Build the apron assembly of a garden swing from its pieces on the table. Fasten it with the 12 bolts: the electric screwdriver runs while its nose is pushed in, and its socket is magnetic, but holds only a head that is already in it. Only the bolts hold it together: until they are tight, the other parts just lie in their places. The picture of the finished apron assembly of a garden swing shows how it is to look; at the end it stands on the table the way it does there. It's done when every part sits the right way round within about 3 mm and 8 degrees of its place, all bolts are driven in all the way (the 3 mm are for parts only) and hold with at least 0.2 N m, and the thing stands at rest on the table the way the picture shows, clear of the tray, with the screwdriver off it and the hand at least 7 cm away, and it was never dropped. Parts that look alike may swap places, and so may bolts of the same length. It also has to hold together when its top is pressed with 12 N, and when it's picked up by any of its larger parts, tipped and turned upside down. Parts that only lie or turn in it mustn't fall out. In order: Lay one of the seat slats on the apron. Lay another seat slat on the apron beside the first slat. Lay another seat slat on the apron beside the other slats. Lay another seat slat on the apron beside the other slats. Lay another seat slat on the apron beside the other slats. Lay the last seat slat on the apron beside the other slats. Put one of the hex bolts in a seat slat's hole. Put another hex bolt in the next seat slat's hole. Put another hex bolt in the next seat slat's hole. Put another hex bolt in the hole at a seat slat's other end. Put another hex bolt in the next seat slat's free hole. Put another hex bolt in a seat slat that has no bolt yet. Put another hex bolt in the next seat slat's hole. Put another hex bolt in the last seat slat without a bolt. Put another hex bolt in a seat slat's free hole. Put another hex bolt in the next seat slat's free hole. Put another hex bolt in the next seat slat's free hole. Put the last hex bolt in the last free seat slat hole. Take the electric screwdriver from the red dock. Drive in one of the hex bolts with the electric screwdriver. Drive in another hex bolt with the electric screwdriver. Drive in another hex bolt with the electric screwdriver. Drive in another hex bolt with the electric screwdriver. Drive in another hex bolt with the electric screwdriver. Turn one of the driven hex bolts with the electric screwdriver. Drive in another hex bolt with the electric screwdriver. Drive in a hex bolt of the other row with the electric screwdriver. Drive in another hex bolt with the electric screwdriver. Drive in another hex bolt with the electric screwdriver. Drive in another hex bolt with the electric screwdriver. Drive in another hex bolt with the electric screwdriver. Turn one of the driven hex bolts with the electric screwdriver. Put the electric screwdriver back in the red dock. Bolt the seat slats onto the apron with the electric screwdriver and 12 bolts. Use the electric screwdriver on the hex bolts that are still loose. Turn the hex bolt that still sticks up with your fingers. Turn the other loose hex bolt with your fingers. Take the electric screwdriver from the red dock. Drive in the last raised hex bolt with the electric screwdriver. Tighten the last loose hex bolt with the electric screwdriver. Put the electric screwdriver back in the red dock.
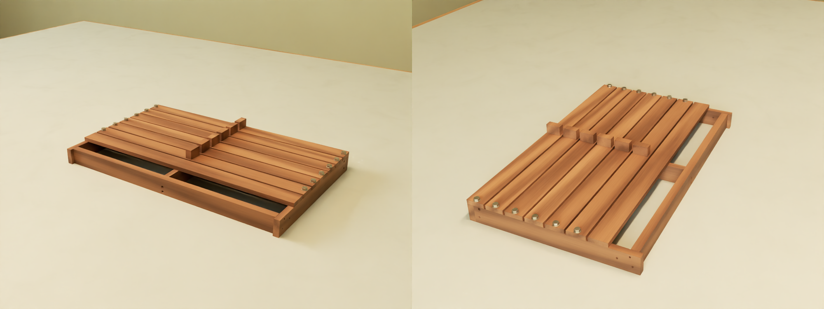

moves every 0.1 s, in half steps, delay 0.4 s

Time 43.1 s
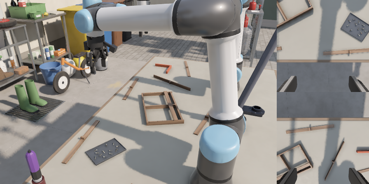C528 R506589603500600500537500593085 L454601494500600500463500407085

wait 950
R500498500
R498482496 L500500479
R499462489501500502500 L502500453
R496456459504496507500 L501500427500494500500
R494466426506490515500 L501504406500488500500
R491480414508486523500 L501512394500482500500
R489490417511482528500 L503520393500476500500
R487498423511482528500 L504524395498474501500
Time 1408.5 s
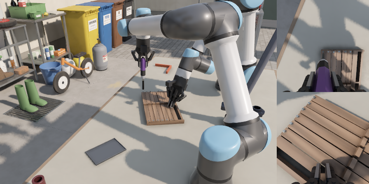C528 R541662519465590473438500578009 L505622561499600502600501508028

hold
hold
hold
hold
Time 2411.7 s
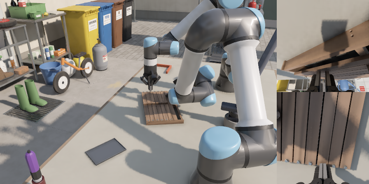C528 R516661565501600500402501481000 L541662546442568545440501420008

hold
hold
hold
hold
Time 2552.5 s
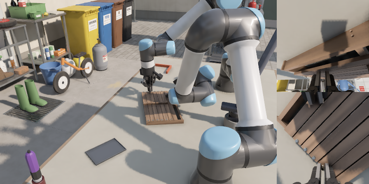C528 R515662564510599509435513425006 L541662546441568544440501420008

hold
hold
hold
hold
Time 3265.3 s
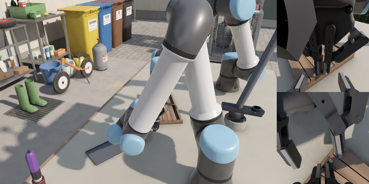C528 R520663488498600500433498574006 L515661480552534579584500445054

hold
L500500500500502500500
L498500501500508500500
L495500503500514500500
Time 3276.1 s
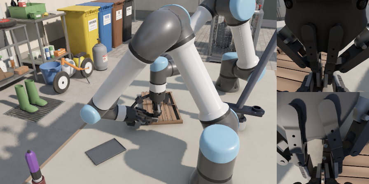C528 R520663488498600501485499599005 L518662488590534526528500404032

hold
hold
hold
hold
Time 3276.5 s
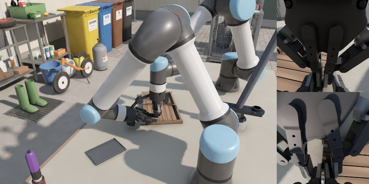C528 R520663488497600501485499599005 L518662488590534526528500404032

hold
hold
hold
hold
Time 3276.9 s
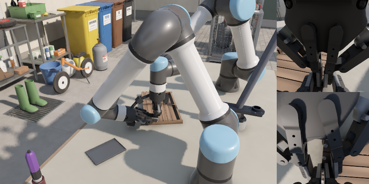C528 R520663488498600501485499599005 L518662488590534526528500404031

hold
hold
hold
hold
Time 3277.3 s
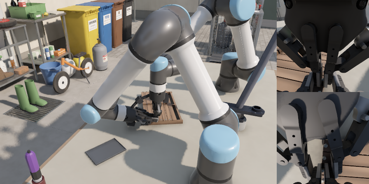C528 R520663488498600501485499599005 L518662488590534526528500404031

hold
hold
hold
hold
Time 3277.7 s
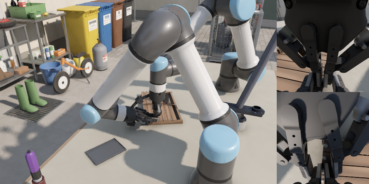C528 R520663488498600501485499599005 L518662488590534526528500404031

hold
hold
hold
hold
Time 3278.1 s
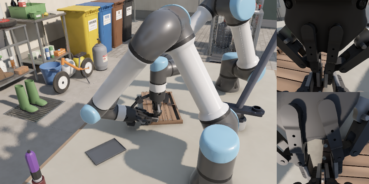C528 R520663488498600501485499599005 L518662488590534526528500404031

hold
hold
hold
hold
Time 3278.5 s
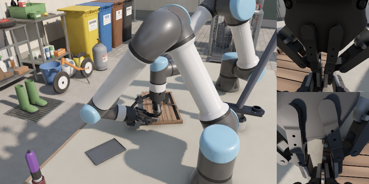C528 R520663488498600501485499599005 L518662488590534526528500404031

hold
hold
hold
hold
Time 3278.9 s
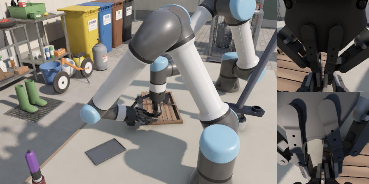C528 R520663488498600501485499599005 L518662488590534526528500404031

hold
hold
hold
hold
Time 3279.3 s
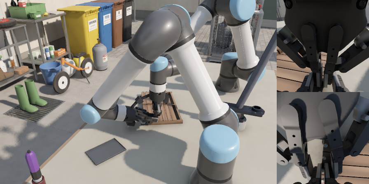C528 R520663488498600501485499599005 L518662488590534526528500404031

hold
hold
hold
hold
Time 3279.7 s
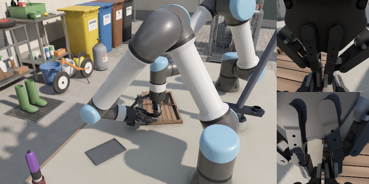C528 R520663488498600501485499599005 L518662488591534526528500404031

hold
hold
hold
hold
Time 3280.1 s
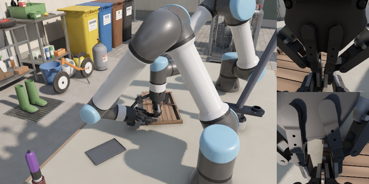C528 R520663488498600501485499599005 L518662488591534526528500404031

hold
hold
hold
hold
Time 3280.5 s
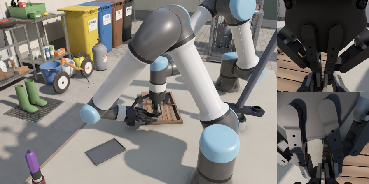C528 R520663488498600501485499599005 L518662488591534526528500404031

hold
hold
hold
hold
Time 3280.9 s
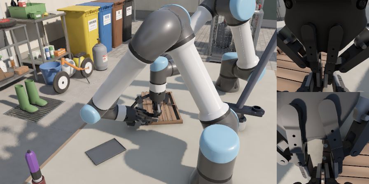C528 R520663488498600501485499599005 L518662488591534526528500404031

hold
hold
hold
R509540500500498496500
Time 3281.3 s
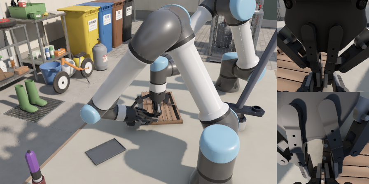C528 R520663488498600501485499599005 L518662488591534526528500404031

R509540500500496496500
R509542500501494497500
R509542500501492497500
R509540500501490497500
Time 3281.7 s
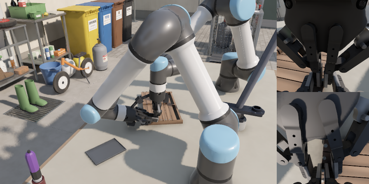C528 R520663488498600501485499599005 L518662488591533526528500404031

hold
hold
hold
hold
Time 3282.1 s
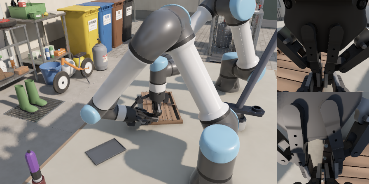C528 R520663488498600501481499598005 L518662488590533527528500404031

hold
hold
hold
hold
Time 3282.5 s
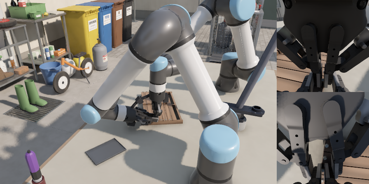C528 R520663488498600501481499598005 L518662488590534527528500404031

hold
hold
hold
hold
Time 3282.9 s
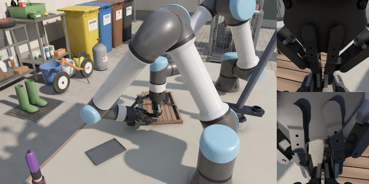C528 R520663488498600501480499598005 L518662488590534527528500404031

hold
hold
hold
hold
